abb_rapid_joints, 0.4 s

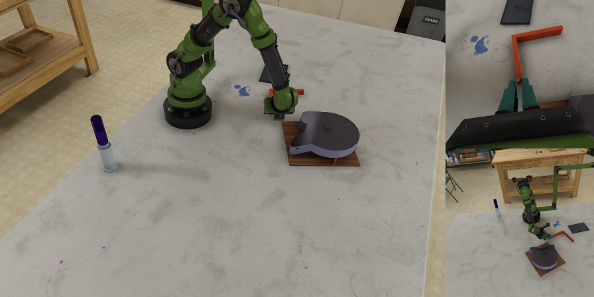R joints 13 34 14 124 23 60 15, 276 127 26, -29 60 -74, 89 45 1, 15. Camera 542 -841 811, -31 64 -70, 90 44 1
MoveAbsJ [13.3,33.6,14.3,123.8,22.7,59.8,15.1], vmax, fine, tool0;
g_MoveTo 15.0;

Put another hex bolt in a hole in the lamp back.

MoveAbsJ [9.1,29.5,12.8,125.8,22.5,54.8,20.7], vmax, fine, tool0;
